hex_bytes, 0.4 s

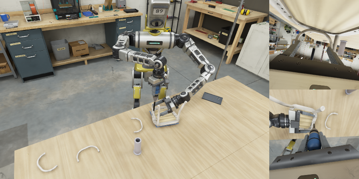R 145 666 861, -1 100 0, -78 -1 -62, 35. L 162 826 869, -89 42 -19, 21 1 -98, 92. Base. Camera 907, 1 60 80, 100 -2 0

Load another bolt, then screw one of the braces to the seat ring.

84479A8F3800800800C628008008008008008001A6800800800
